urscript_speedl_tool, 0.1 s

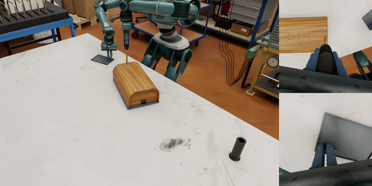R -206 811 1501, 0 100 0, -100 0 -3, 7. L -68 562 1257, 0 100 0, -10 0 100, 31. Base. Camera 1586, 1 60 80, 100 -1 0

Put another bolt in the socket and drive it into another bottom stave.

speedl(in_tool([0.000, 0.000, 0.000, 0.00, 0.00, 0.00]), a=5) # right
rq_move(228) # right
speedl(in_tool([0.000, 0.000, 0.000, 0.00, 0.00, 0.00]), a=5) # left
rq_move(255) # left
set_base([0.000, 0.000, 0.00])
